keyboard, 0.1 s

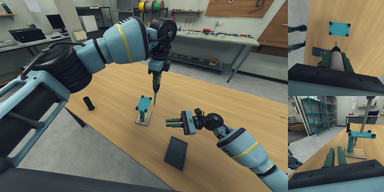R 127 452 268, -98 19 9, 5 -19 98, 12. L 61 272 375, 0 100 0, 44 0 90, 32. Base. Camera 597, 0 69 72, 100 0 0

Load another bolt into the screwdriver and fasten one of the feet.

R> d1 f4 s6 i4 q5 l1 L> a3 w16 e2 x10
